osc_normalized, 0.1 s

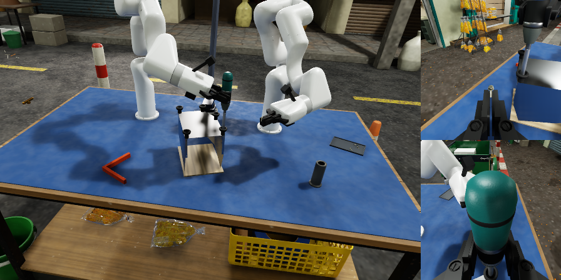R 471 114 334, 0 94 -35, 100 0 0, 34. L 454 276 247, 59 -79 -17, -80 -60 0, 2. Camera 1356 196 705, -84 -11 -53, -15 99 4

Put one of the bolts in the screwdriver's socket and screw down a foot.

[0.000, 0.000, 0.000, 0.000, 0.000, 0.000, 0.45, 0.005, -0.009, 0.007, 0.000, 0.000, 0.000, 0.96]
